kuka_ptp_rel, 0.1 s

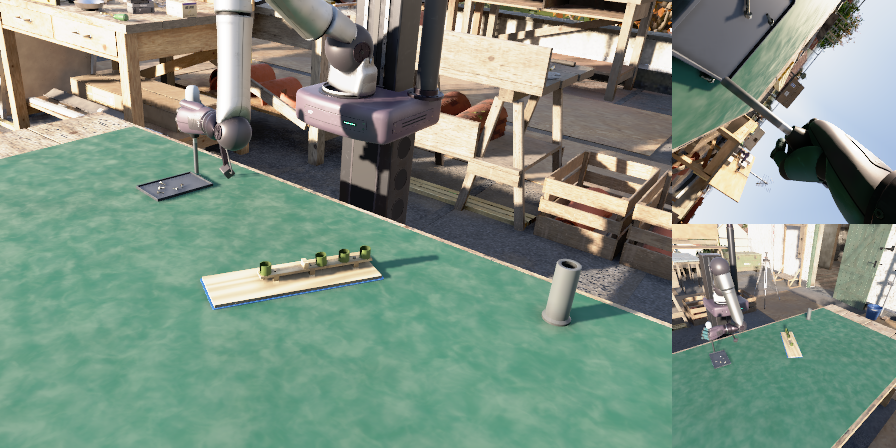R joints 19 56 15 116 93 -98 -101, 312 -250 139, -79 -62 -3, 62 -78 -7, 0, tips 35 64 102, 20 38 68, 5 37 68, -9 32 64, -22 31 62. Torso joints 655. Base. Camera 1290 919 604, -71 -54 -44, -62 78 5

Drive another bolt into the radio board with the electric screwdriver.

PTP_REL {A1 0.05, A2 0.07, A3 -0.07, A4 0.36, A5 -0.04, A6 0.08, A7 0.42}
